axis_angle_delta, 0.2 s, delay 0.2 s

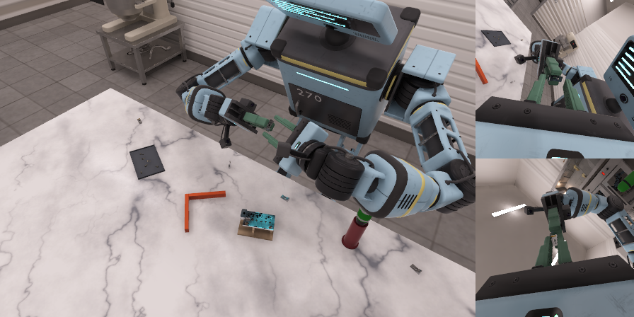R 490 -7 346, 25 91 33, -59 41 -70, 12. L 495 17 348, -42 -89 -17, -69 19 70, 36. Base. Camera 989 261 798, -58 -40 -71, -58 81 1

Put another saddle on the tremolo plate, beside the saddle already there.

right position: 0.0 0.0 0.0; gripper: 0.0
left position: -0.2 -0.3 -0.2; rotation: -0.02 0.02 1.00 0.6
